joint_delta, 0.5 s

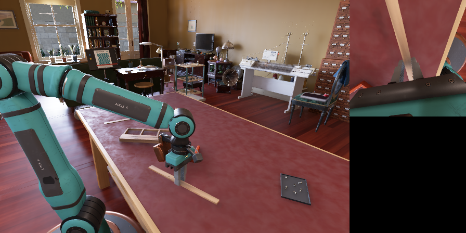R joints 66 -18 129 -3 70 -140, 208 -358 78, -4 0 -100, -96 27 4, 20. Base. Camera -353 -579 578, 85 36 -38, 39 -92 0

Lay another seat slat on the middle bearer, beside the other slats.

R305481514501521608498
